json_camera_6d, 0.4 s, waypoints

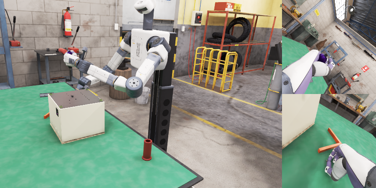R -488 118 1603, 1 99 16, -86 9 -50, 0, tips 17 39 106, 19 52 108, 6 44 68, -10 41 61, -22 40 55. L -460 -264 1487, -18 -41 89, 96 11 25, 0, tips 35 -64 102, 20 -38 68, 5 -37 67, -9 -33 63, -22 -31 61. Base. Camera 655, 5 -94 -32
{"right": {"position": [-0.488, 0.118, 1.603], "rotation": [0.505, 0.127, -0.854, -0.863, 0.091, -0.497], "gripper": 0.000, "thumb": [0.017, 0.039, 0.106], "index": [0.019, 0.052, 0.108], "middle": [0.006, 0.044, 0.068], "ring": [-0.010, 0.041, 0.061], "little": [-0.022, 0.040, 0.055]}, "left": {"position": [-0.460, -0.264, 1.487], "rotation": [0.199, -0.905, -0.377, 0.963, 0.109, 0.246], "gripper": 0.000, "thumb": [0.035, -0.064, 0.102], "index": [0.020, -0.038, 0.068], "middle": [0.005, -0.037, 0.067], "ring": [-0.009, -0.033, 0.063], "little": [-0.022, -0.031, 0.061]}, "base": [0.000, 0.000, 0.000]}

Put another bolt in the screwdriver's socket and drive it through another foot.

{"right": {"position": [-0.487, 0.100, 1.595], "rotation": [0.505, 0.127, -0.854, -0.863, 0.091, -0.497], "gripper": 0.000, "thumb": [0.018, 0.041, 0.105], "index": [0.020, 0.050, 0.106], "middle": [0.006, 0.044, 0.068], "ring": [-0.010, 0.041, 0.061], "little": [-0.021, 0.040, 0.055]}, "left": {"position": [-0.459, -0.265, 1.487], "rotation": [0.199, -0.907, -0.372, 0.963, 0.110, 0.246], "gripper": 0.000, "thumb": [0.034, -0.065, 0.102], "index": [0.021, -0.045, 0.059], "middle": [0.005, -0.046, 0.059], "ring": [-0.011, -0.043, 0.054], "little": [-0.023, -0.041, 0.048]}, "base": [0.000, 0.000, 0.000]}
